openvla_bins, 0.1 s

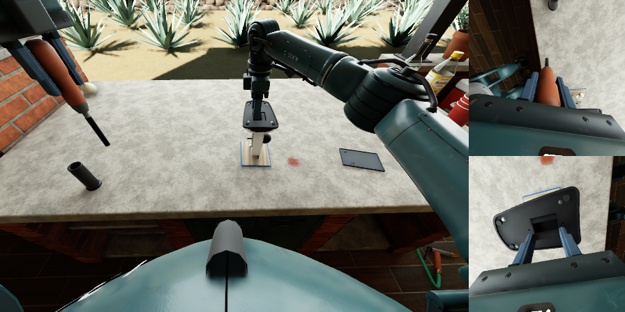R 71 -150 582, 0 68 74, -1 74 -68, 48. L -301 -129 312, 0 68 73, 32 -69 65, 34. Base. Camera 535, 0 -68 -73

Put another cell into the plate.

128 129 129 128 128 128 98 128 128 128 128 128 128 0 128 128 128
